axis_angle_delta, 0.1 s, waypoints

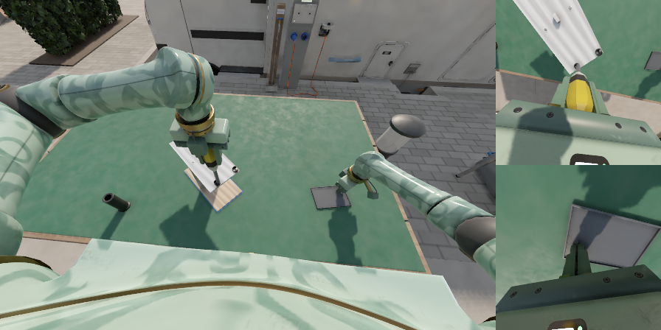R 451 -367 15, 0 0 -100, -59 81 0, 2. L 347 125 328, 1 -1 -100, 1 -100 1, 33. Base. Head 5 57. Camera 111 7 677, 55 5 -84, 9 -100 0

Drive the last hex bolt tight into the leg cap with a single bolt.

right position: 0.0 0.0 -0.1; rotation: 0.40 -0.01 0.91 0.4; gripper: 0.0
left position: 0.0 -0.1 0.0; rotation: -0.93 0.30 -0.21 0.4; gripper: 0.0
base: 0.0 0.0 0.0
head: 0.3 0.0
